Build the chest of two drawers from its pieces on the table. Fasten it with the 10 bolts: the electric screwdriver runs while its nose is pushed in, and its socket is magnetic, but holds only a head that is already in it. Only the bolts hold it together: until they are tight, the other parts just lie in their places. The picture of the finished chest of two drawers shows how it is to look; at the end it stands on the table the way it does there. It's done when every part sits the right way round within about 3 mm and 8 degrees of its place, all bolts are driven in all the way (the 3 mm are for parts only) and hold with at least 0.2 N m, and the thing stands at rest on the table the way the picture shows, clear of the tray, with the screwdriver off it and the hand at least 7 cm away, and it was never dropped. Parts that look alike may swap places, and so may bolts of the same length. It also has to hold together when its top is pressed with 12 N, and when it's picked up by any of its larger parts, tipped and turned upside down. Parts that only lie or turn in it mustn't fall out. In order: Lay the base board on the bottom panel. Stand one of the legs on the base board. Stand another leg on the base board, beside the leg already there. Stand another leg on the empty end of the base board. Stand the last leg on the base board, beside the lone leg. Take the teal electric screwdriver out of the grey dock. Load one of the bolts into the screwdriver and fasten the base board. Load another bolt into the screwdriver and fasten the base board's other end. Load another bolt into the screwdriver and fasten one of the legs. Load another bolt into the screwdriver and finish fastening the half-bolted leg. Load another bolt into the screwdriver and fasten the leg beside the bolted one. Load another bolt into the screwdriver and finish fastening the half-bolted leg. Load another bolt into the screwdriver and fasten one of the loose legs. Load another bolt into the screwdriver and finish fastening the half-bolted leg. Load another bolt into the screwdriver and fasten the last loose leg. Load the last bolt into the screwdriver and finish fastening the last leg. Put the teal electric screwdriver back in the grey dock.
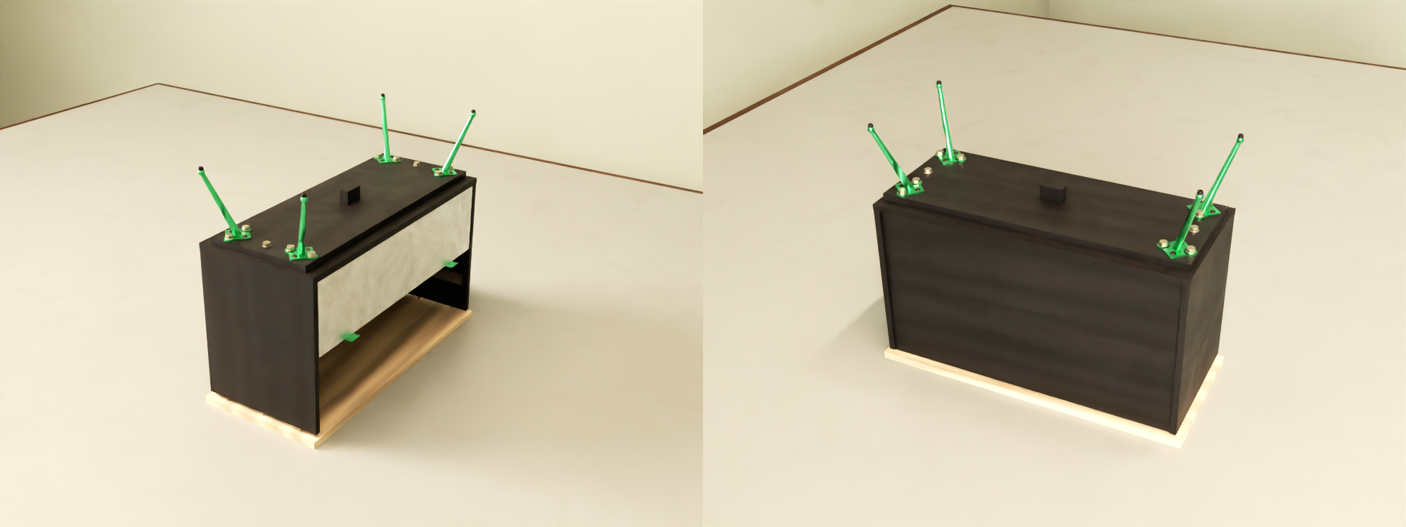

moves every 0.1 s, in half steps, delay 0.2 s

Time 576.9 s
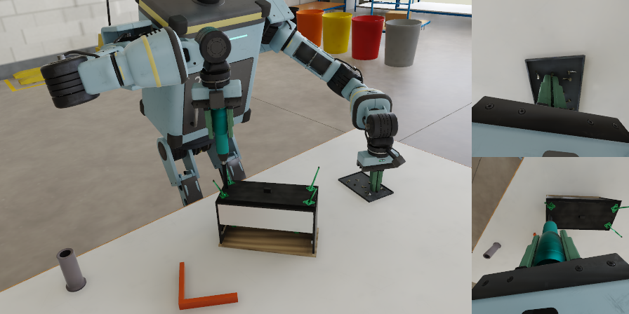C529 R484608465500600498600500502037e409563450 L596682507500600500401500487002e587618583

R500508500
hold
hold
R498506498
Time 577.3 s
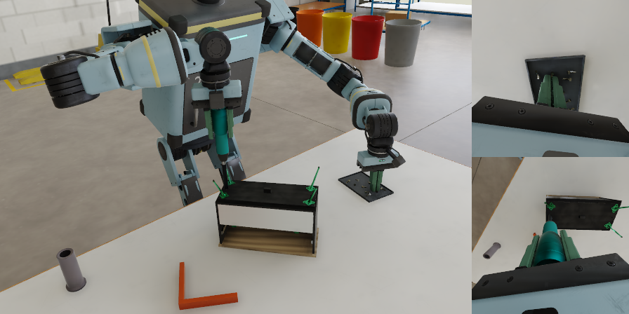C529 R484608465500600498600500502037e409563450 L596682507500600500401500487002e587618583

hold
R500506500
hold
R500508500
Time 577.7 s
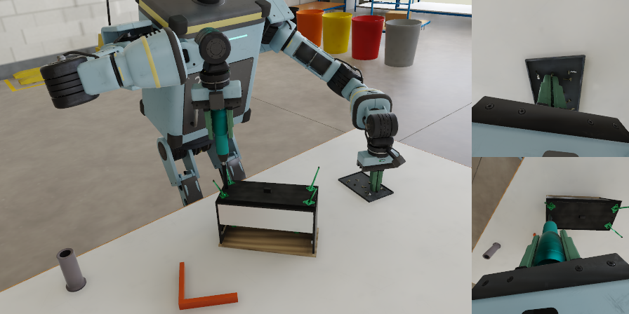C529 R484608464500600498600500502037e409563450 L596682507500600500401500487002e587618583

hold
R498506502
R498506502
hold
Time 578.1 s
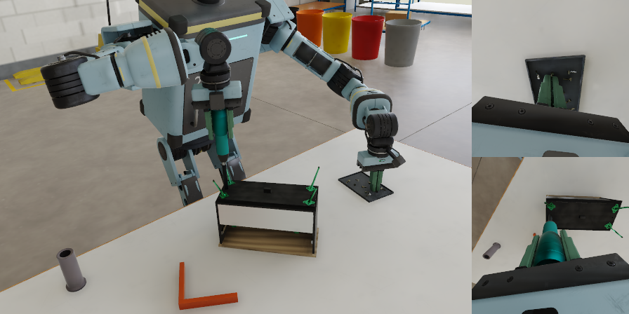C529 R484608465500600498600500502037e409563450 L596682507500600500401500487002e587618583

hold
hold
R500508500
hold
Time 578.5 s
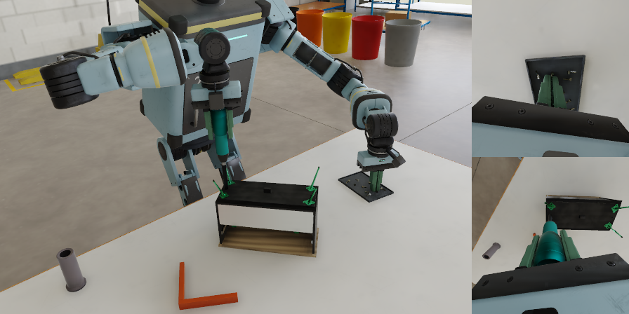C529 R484608465501600498600500502037e409563450 L596682507500600500401500487002e587618583

R498508500
R498508500
hold
R500508500
